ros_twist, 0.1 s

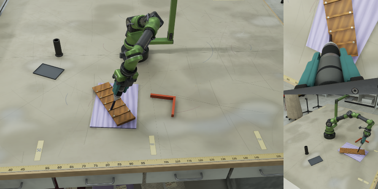R 519 -101 183, -14 -28 -95, -44 88 -20, 36. Camera 1506 -97 1079, -73 7 -68, 8 100 2

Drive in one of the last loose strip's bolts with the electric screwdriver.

twist: {linear: {x: 0.039, y: -0.040, z: 0.027}, angular: {x: 0.65, y: -0.29, z: 0.00}}
gripper: {position: 0.000}
